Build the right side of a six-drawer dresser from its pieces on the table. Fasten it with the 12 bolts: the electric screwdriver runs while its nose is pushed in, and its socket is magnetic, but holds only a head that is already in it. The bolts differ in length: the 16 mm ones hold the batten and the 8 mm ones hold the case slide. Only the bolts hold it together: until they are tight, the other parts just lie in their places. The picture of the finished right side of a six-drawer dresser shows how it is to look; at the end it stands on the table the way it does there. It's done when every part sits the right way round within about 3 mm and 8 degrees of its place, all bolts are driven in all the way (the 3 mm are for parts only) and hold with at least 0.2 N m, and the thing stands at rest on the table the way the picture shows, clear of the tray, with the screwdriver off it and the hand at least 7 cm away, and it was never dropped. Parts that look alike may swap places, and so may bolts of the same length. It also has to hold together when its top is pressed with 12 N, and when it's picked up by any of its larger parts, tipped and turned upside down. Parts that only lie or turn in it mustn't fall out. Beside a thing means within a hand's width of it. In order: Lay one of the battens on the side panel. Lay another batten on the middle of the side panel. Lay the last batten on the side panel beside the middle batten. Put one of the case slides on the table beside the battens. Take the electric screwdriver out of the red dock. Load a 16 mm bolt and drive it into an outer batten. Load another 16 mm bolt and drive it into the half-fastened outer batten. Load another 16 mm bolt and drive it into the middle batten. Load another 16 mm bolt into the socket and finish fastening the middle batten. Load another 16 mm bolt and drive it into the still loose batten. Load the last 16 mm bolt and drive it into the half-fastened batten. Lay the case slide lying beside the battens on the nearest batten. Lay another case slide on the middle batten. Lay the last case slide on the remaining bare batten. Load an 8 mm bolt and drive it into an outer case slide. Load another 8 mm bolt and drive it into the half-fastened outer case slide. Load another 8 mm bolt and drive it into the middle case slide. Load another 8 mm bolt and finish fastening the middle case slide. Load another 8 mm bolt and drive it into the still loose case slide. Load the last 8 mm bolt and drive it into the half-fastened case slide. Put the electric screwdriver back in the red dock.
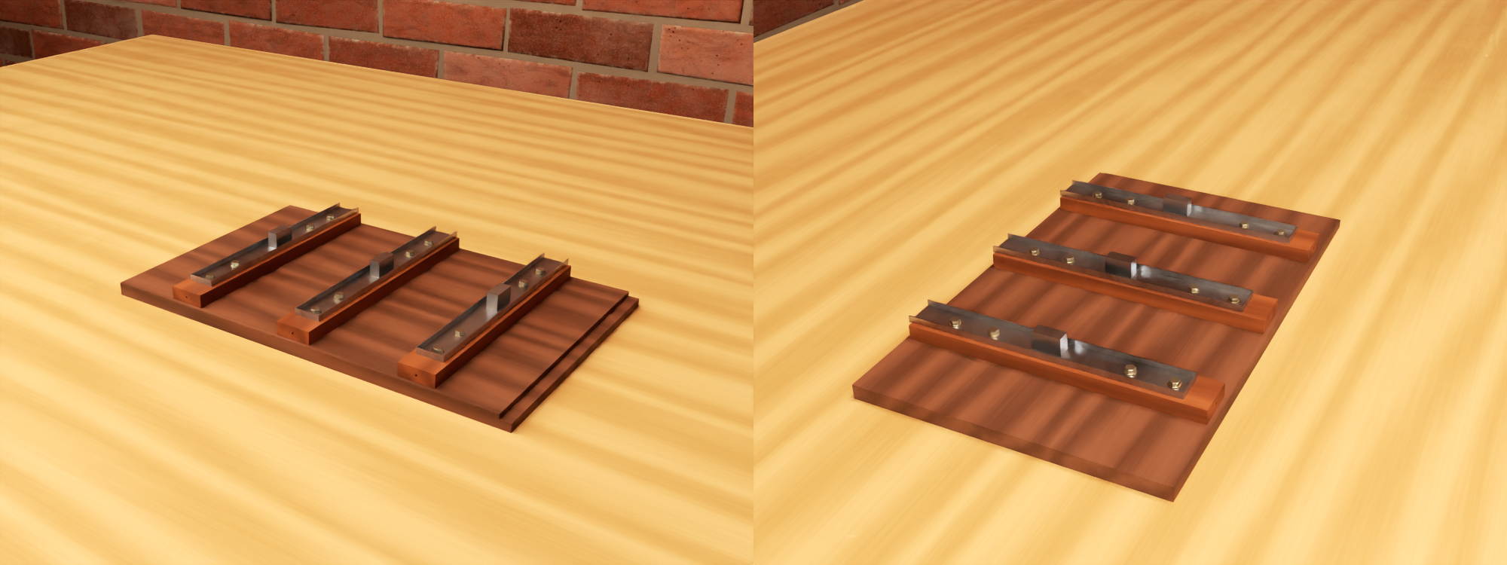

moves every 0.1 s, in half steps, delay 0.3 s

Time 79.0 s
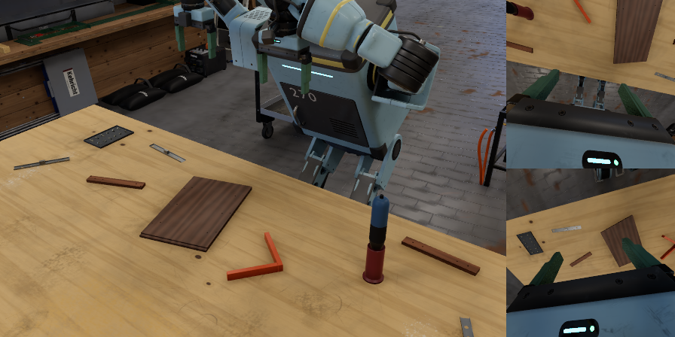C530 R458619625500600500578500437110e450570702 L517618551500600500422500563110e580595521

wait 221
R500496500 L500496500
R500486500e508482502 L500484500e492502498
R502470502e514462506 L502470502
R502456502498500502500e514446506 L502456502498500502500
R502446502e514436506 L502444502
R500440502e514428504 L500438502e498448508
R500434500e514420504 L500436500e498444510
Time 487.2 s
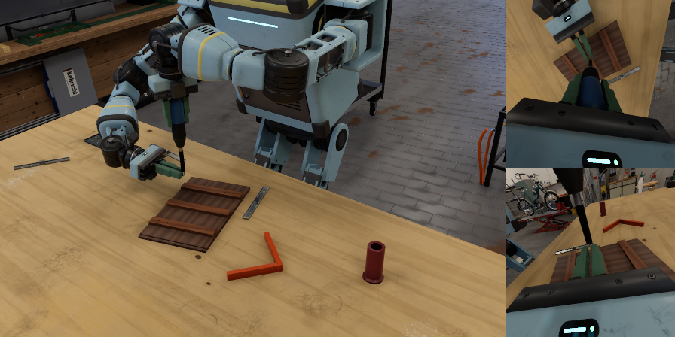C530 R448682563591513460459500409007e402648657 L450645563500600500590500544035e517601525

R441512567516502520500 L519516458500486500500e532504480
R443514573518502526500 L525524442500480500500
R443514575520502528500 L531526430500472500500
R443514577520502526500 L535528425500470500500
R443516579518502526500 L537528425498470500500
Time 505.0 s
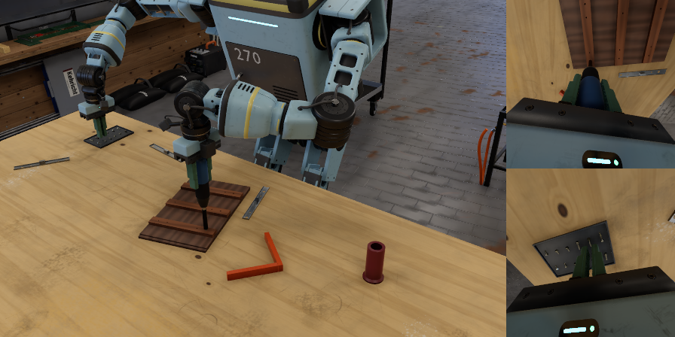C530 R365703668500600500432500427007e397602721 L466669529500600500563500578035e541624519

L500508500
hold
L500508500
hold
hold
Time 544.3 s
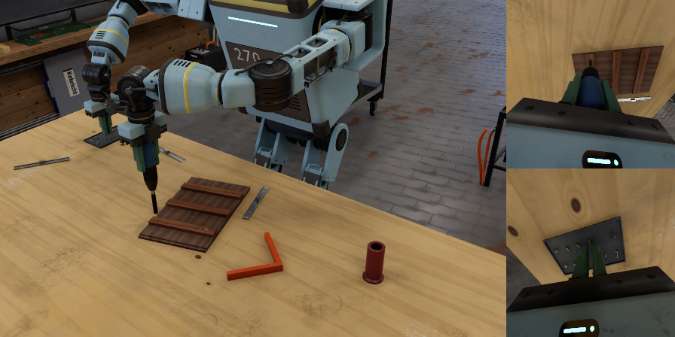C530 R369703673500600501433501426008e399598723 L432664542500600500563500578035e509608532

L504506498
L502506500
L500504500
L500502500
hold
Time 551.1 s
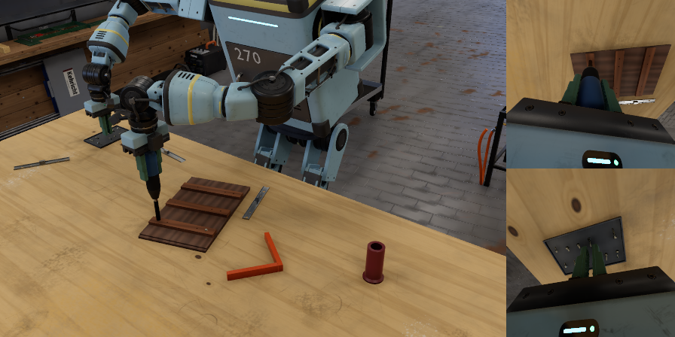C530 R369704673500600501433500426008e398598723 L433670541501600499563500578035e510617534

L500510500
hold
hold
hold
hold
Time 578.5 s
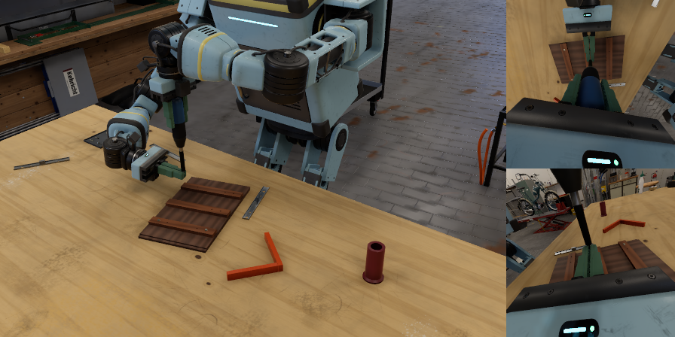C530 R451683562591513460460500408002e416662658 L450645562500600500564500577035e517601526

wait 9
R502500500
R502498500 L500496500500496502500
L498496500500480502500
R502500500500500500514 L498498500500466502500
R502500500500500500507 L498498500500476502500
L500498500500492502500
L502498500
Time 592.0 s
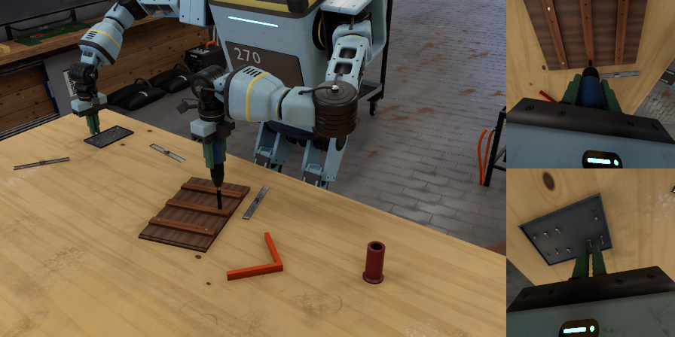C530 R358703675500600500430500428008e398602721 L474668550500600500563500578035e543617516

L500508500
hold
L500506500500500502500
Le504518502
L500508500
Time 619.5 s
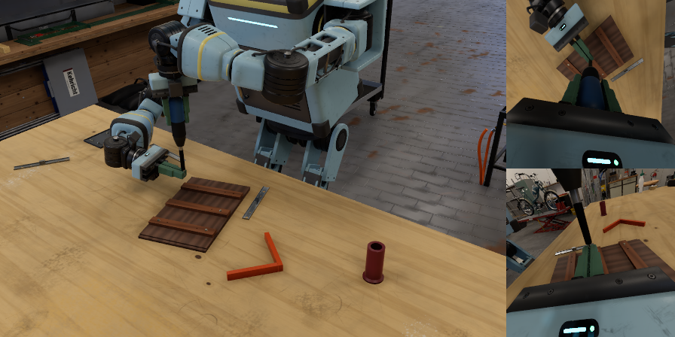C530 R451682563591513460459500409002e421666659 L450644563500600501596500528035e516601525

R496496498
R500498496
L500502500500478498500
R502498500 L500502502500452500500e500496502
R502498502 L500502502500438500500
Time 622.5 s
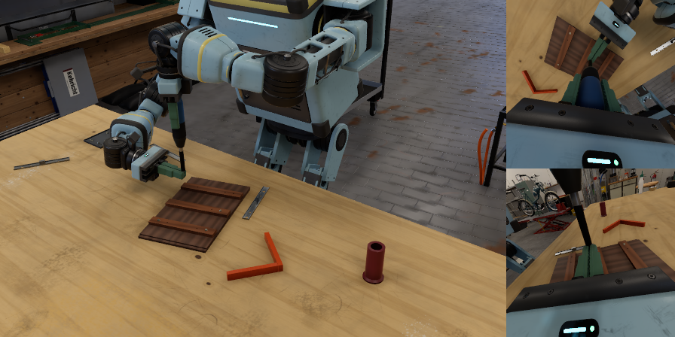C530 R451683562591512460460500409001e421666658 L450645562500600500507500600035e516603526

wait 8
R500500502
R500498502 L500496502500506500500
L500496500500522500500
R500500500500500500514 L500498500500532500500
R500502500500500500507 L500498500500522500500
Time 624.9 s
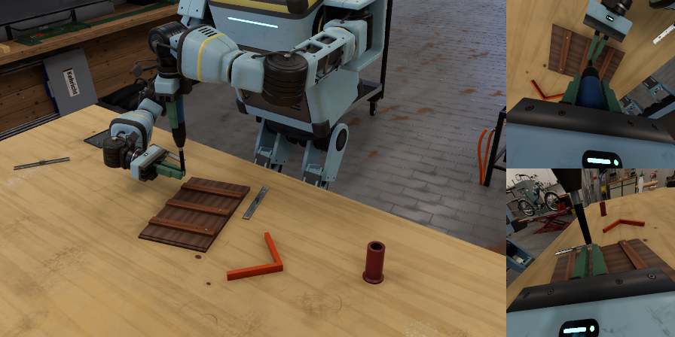C530 R449683563591513460459500409007e420665659 L450645563500600500524500597035e516602526

R445510553482506532500 L476532502500532500500
R445512557479506538500 L468544502500542500500
R447512557477506540500 L468554502498544500500e478516518
R447510557479504542500 L472552502498538500500
R449510559481502542500 L482542500500524500500
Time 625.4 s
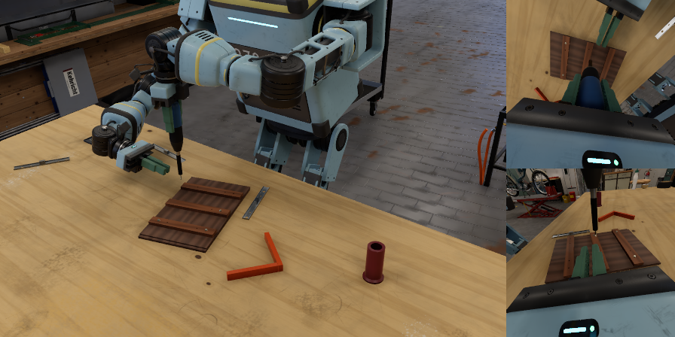C530 R435685575584527453457481412007e414662675 L446651563500600501542499591035e513606528

R449510559481502542500 L490530500500512500500
R447512561481500544500 L496518500
R447512561483498544500 L500510502
R447512559487496544500
R449512559489496546500e499462564 L502502500
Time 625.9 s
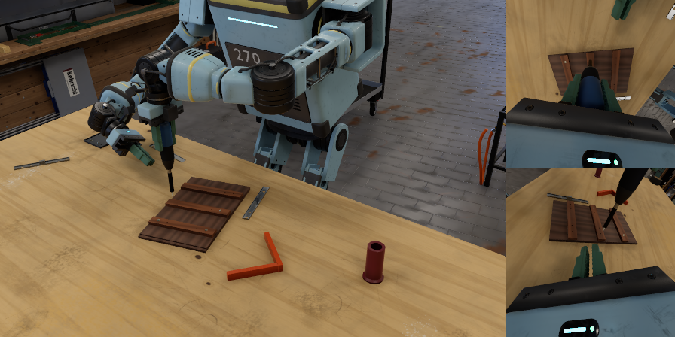C530 R421688591567548444469449419007e410655696 L440663563500600500563500578035e510610531

R447510559489496546500 L500500500
R447512561491494544500
R445512563493492544500
R441510563493492546500
R443510559495492546500
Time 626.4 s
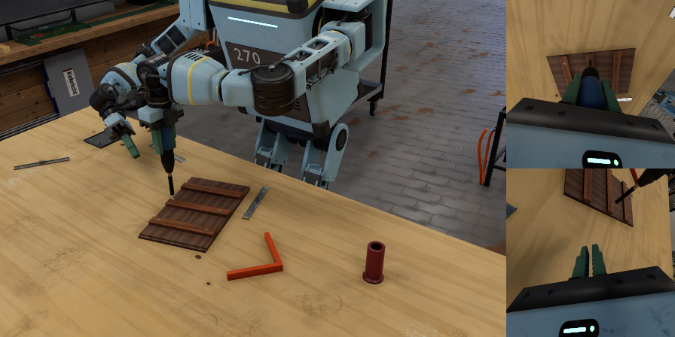C530 R408691606546565440495434425007e410646711 L440664563500600500563500578035e510610531

R445508559499490546500
R445508561501488544500
R443506563503488546500e511454540
R445508565505488546500
R445508567507488544500
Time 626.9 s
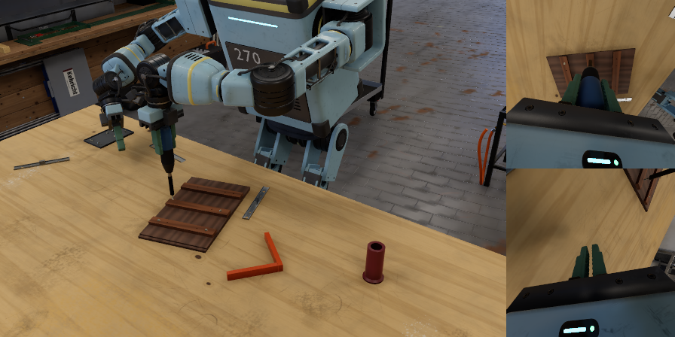C530 R391693625518578440533438429007e410628728 L440664563500600500563500578035e510610532

R445506565507488544500
R443508565509488544500
R443506563513488542500
R445506561515490540500
R451510557513490538500e514482516
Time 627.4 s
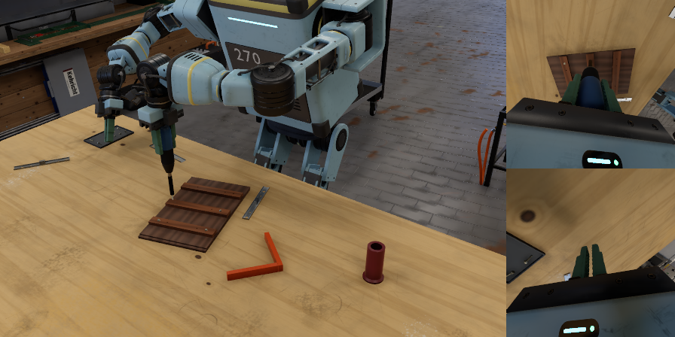C530 R378695641493583445561460432007e416623736 L440664563500600500563500578035e510611531

R459514547512490532500e498468510
R470518532510494522500e486472500
R482522518506498512500e484484494
R492520506e486490492
R498514500500500502500
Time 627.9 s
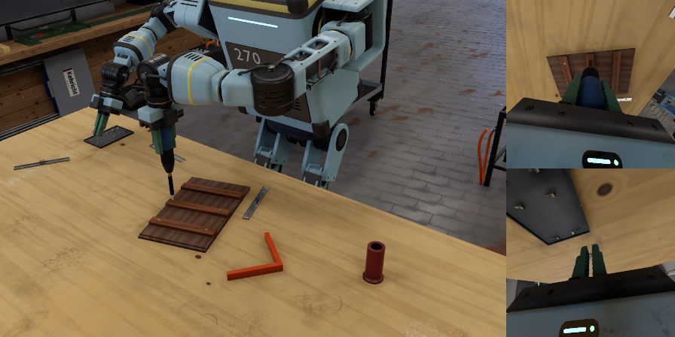C530 R364697657468583453577494437007e421619741 L440664563500600500563500578035e510610532

Re494496496
hold
hold
hold
hold
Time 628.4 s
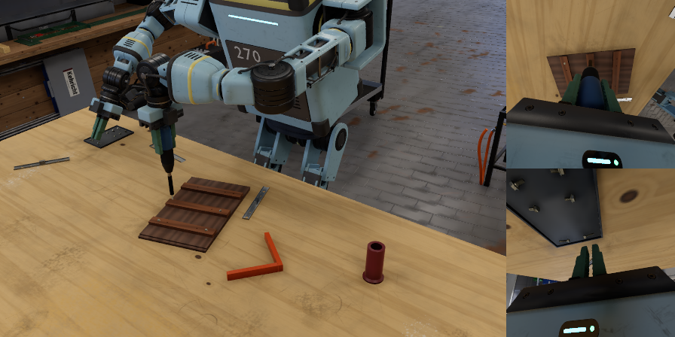C530 R362702659464582455578500437007e418616739 L440664563501600500563500578035e510610532

hold
hold
hold
hold
hold
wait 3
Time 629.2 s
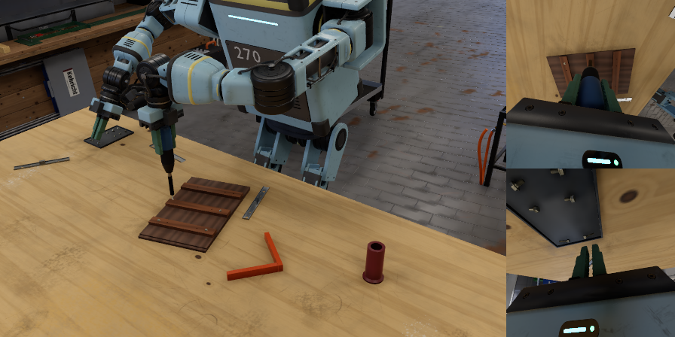C530 R362702659464582455578500437007e418616739 L440664563500600500563500578035e510610532

hold
hold
hold
hold
hold
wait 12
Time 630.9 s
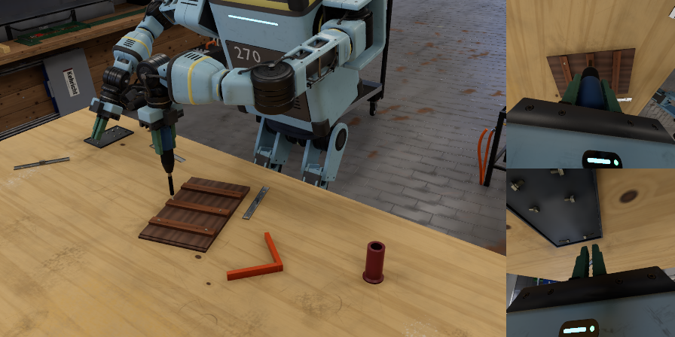C530 R362702659464582455578500437007e418616739 L440664563500600500563500578035e510610532

hold
hold
hold
hold
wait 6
L502498500
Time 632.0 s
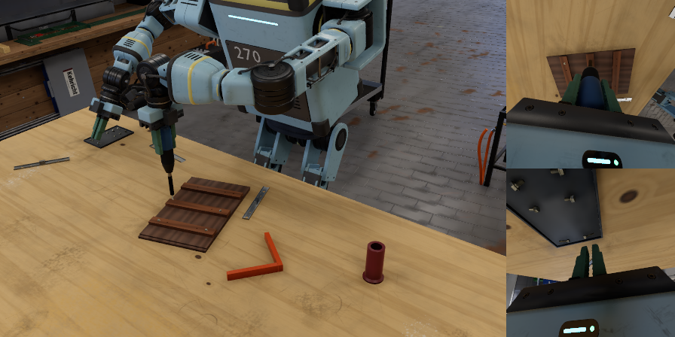C530 R362702659464582455578500437007e418616739 L440664563500600500563500578035e510610532

L504500498
L506504496
L506506496
L504506498
L502506500
L502504500
hold
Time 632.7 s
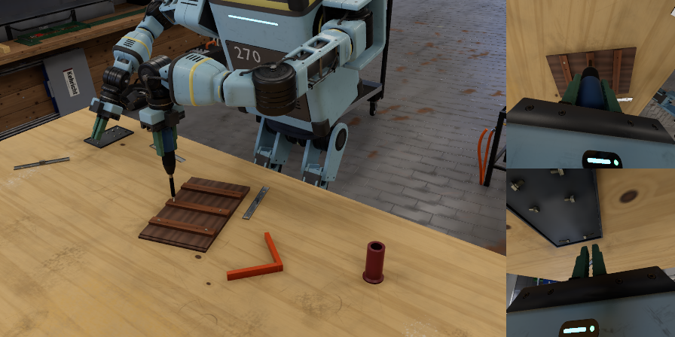C530 R362702659464582455578500437007e418616739 L441665562500600500563500578035e512611531

hold
hold
R500500500
hold
hold
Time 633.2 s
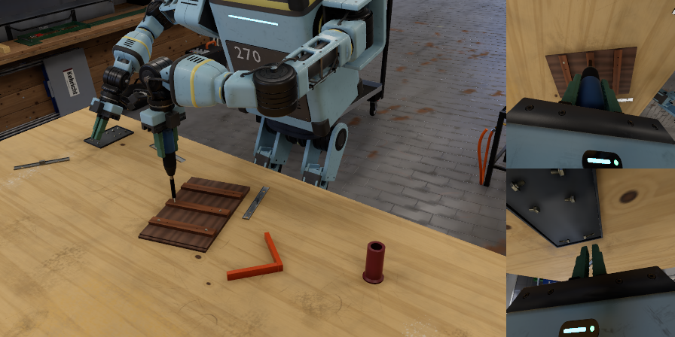C530 R362702659464582455578500437007e418616739 L441666562500600500563500578035e512611531

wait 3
L504500500
L504498502
L500498504
hold
L496496502
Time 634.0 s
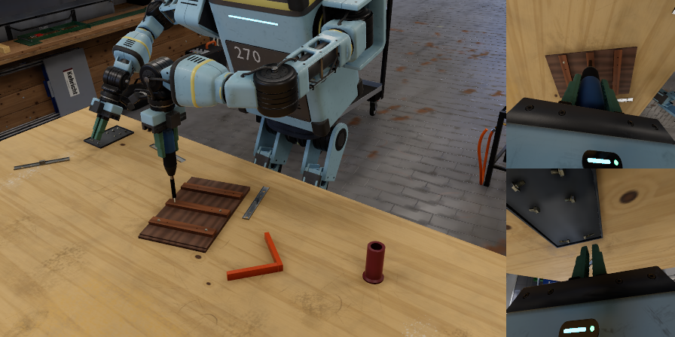C530 R362702659464582455578500437007e418616739 L442666562500600500563500578035e512611531

L496498498
L496498496
L500500496
L502500496
L504500498
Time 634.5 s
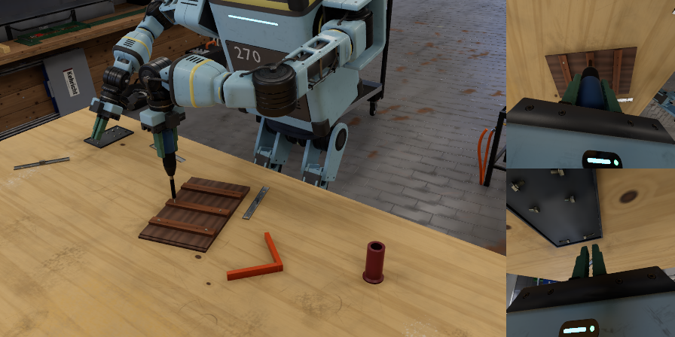C530 R362702659464582455578500437007e418616739 L441666562501600500563500578035e511611532

L504498500
L504500502
L502500504
L500500504
L496498504
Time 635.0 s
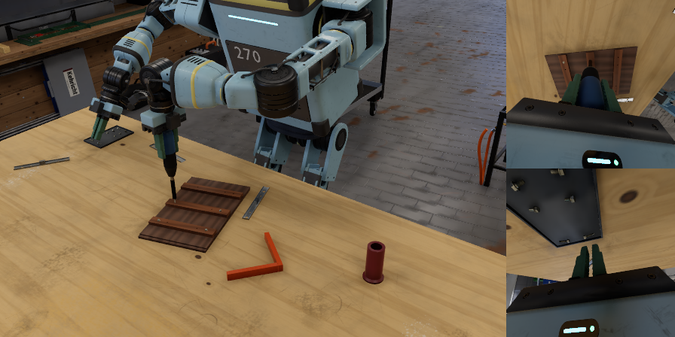C530 R362702659464582455578500437007e418616739 L442666562500600500563500578035e512611531

L496500502
L498500500
L500500498
hold
L502500500
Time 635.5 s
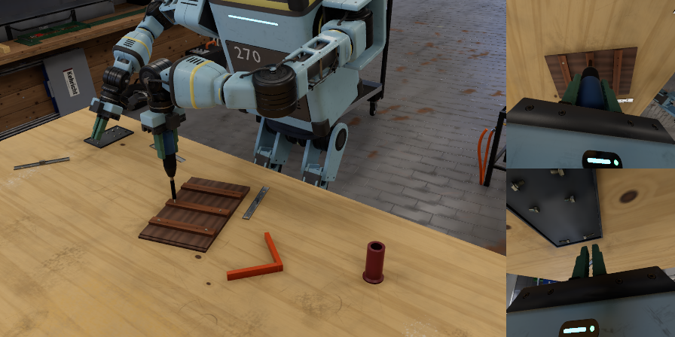C530 R362702659464582455578500437007e418616739 L441667563501600499563500578035e511612532

L502502500
L500502500
L500500500
hold
hold
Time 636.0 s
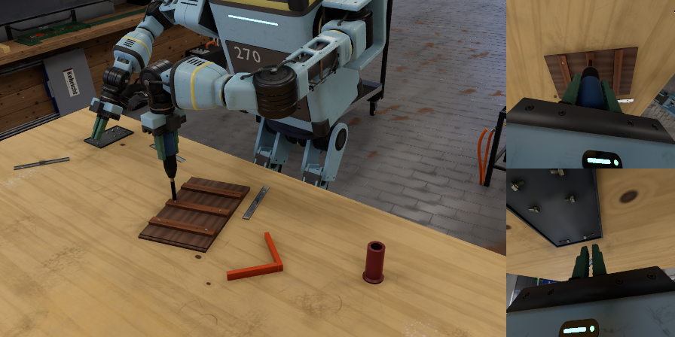C530 R362702659464582455578500437007e418616739 L442668562500600500563500578035e512612531

Le504586518
hold
hold
hold
hold
hold
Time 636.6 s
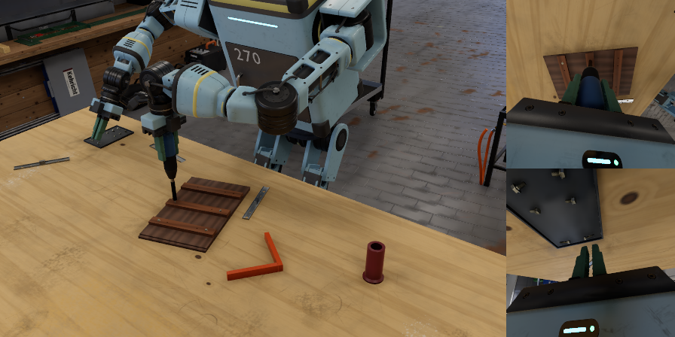C530 R362702659464582455578500437007e418617739 L442668562500600500563500578035e512623534

L500502500
L500508500
L500512500
L500514500
hold
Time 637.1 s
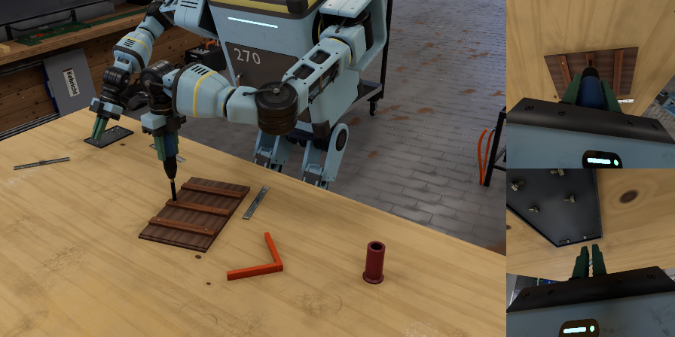C530 R362702659464582455578500437007e418617739 L442668562500600500563500578035e512623534

hold
hold
hold
L500508500e504516504
hold
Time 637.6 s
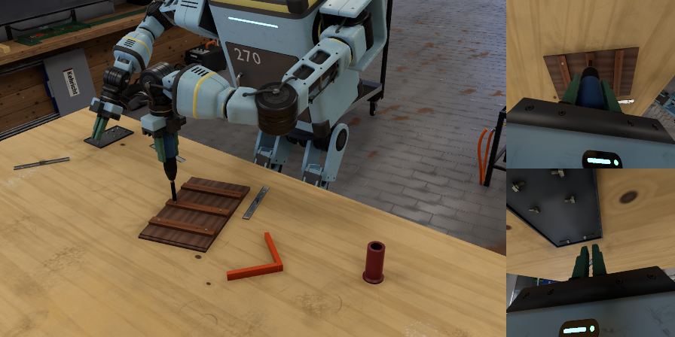C530 R362702660464582455578500437007e418617739 L441669562501600500563500578035e512624534

L500510500
L500508500
hold
hold
hold
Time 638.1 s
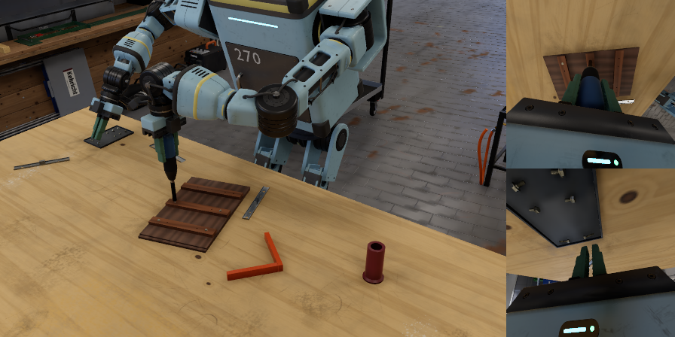C530 R362702660464582455578500437007e418617739 L441669562501600500563500578035e512625535

hold
hold
hold
hold
hold
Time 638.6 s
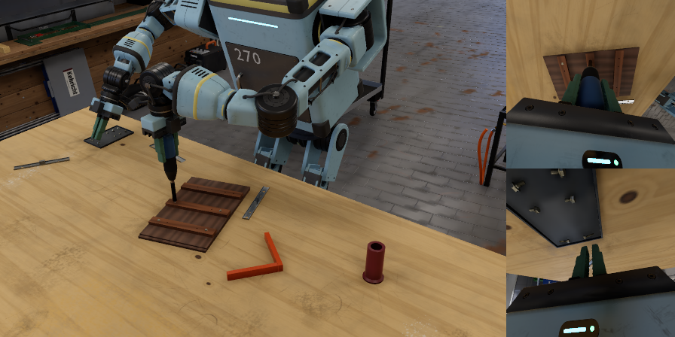C530 R362702660464582455578500437007e418617739 L441670563501600500563500578035e512625535

L500508500
hold
hold
L500508500
hold
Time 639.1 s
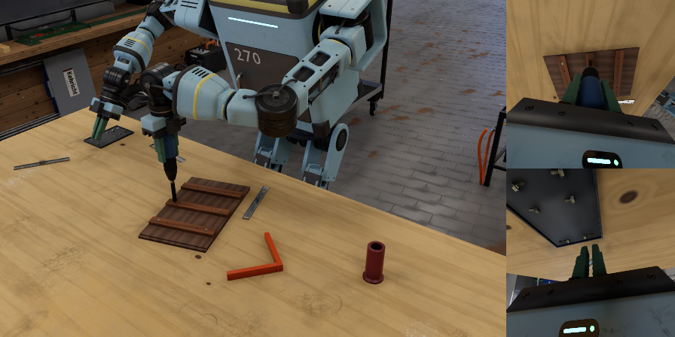C530 R362702660464582455578500437007e418617739 L441670563501600500563500578035e512625535

hold
hold
L500508500
hold
hold
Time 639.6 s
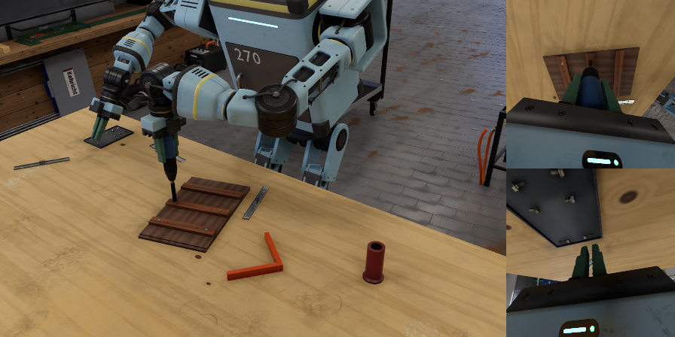C530 R362702660464582455578500437007e418617739 L441670563501600500563500578035e512625535

L500508500
hold
hold
L500508500
hold
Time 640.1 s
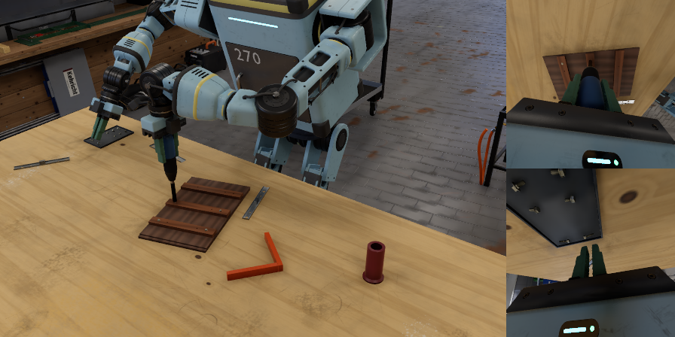C530 R362702659464582455578500437007e418617739 L441670563501600500563500578035e512625535

hold
L500508500
hold
hold
L500508500
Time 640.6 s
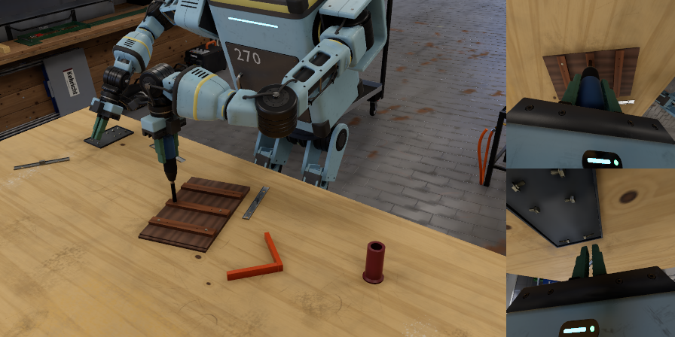C530 R362702659464582455578500437007e418617739 L441670563501600500563500578035e512625535

hold
hold
L500508500
hold
hold
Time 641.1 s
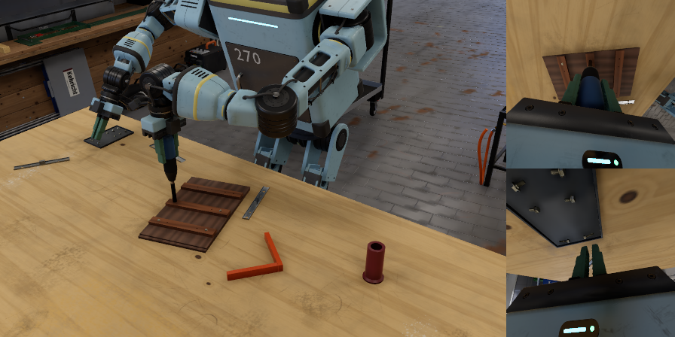C530 R362702659464582455578500437007e418617739 L441670563501600500563500578035e512625535

L500508500
hold
hold
L500508500
hold
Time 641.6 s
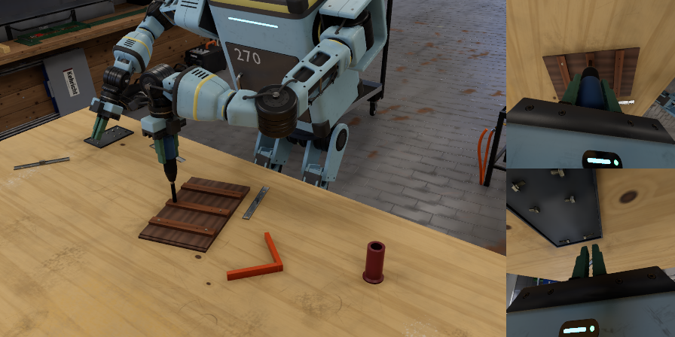C530 R362702659464582455578500437007e418617739 L441670563501600500563500578035e512626535

hold
R500502500500500500492 L500508500
R502506502
R502510502
R500510502
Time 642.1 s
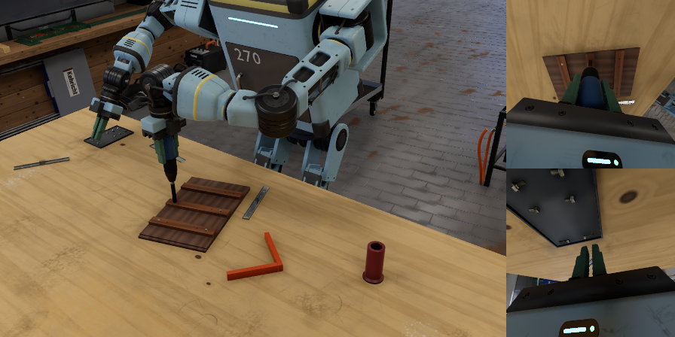C530 R362702659464582455578500437005e418617739 L441671563501600499563500578035e512626535

R500510502502498500500 L500508500
R500508500e488490494
R500508500500500500500
R500508500e488492494
R498508498 Le506506500
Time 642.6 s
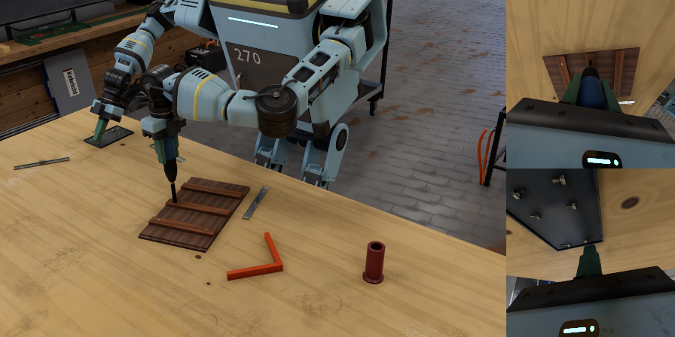C530 R362704660464582455578500438000e418617739 L441671563501600500563500578035e512626535

R500506498
R498496500e504502502 L500508498
hold
hold
hold
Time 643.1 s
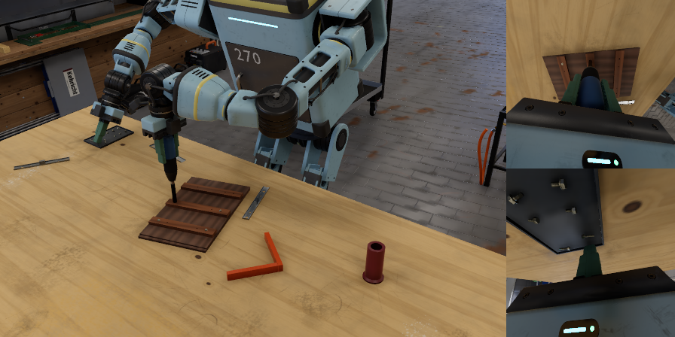C530 R362705660464582455578500438000e415615737 L441670563501600500563500578035e512625535

hold
hold
R500500498
hold
hold
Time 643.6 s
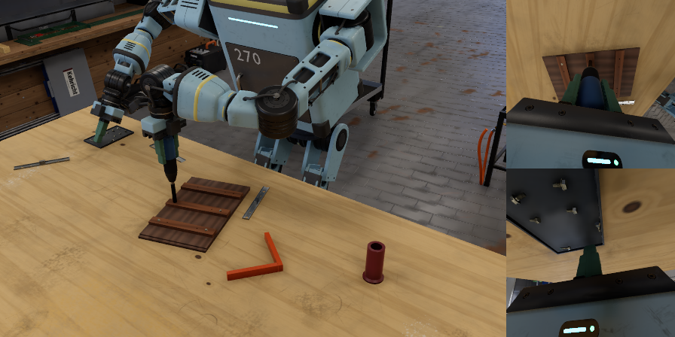C530 R362705660464582455578500438000e416616738 L441671562501600500563500578035e512626535

hold
hold
R498498500
hold
hold
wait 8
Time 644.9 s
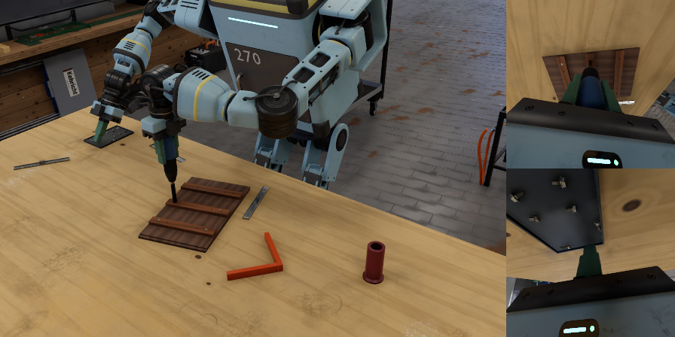C530 R362705660464582455578500438000e416616738 L441671562501600500563500578035e512626535

R500498500
R500492500
R500488500
R500484500
R502484500
R500486500
R498490498
R500496498 L500510500
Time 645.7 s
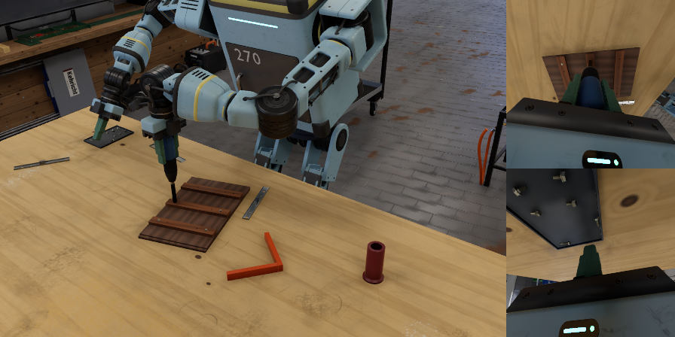C530 R362702660464582455578500438000e416614739 L441671562501600500563500578035e512626535

hold
hold
hold
hold
hold
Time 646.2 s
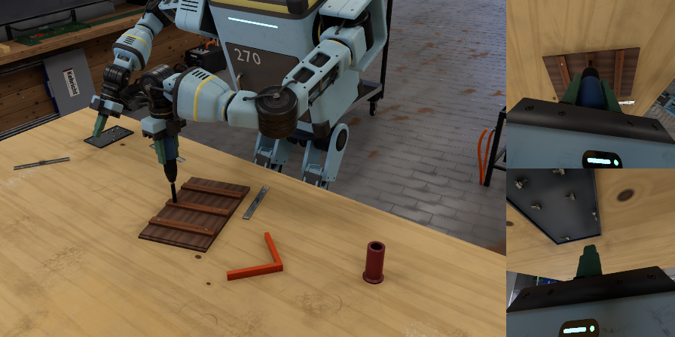C530 R362700660464582455578500438000e417614739 L441671563501600500563500578035e512626535

hold
hold
hold
hold
hold
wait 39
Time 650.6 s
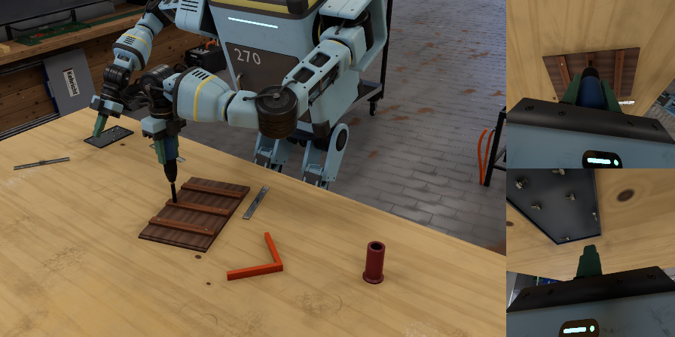C530 R362700660464582455578500438000e417614739 L441671563501600500563500578035e512626535

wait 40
R498500502
R494502504
R488506508
R478508512
R472510518
R470512520
R474510520
R480506514
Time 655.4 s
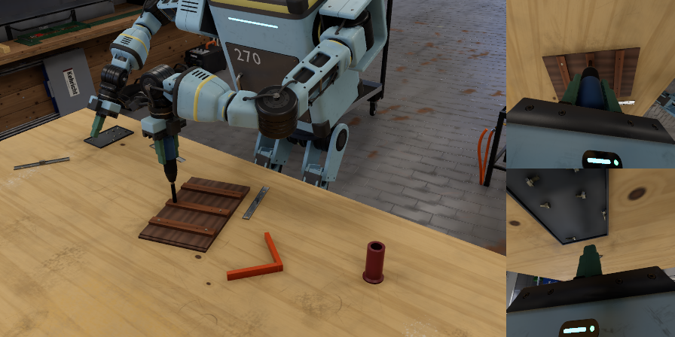C530 R358701663464582455578500438000e415611738 L441671563501600500563500578035e512626535

R488504508
hold
R498500500
hold
hold
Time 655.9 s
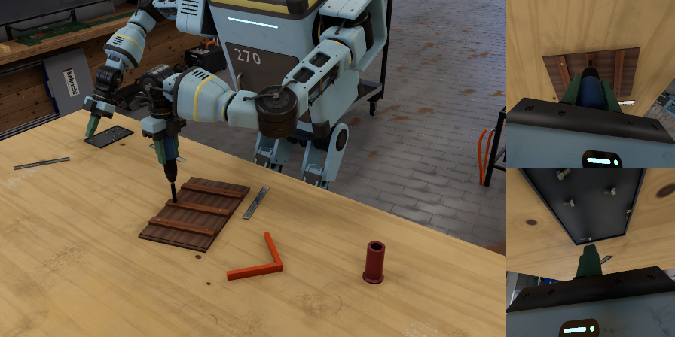C530 R354703666464582455578500438000e412609736 L441671563501600500563500578035e512626535

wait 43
R498504500
R498506500
R498508500
R498508502
R498510502
R498510500
R500508500
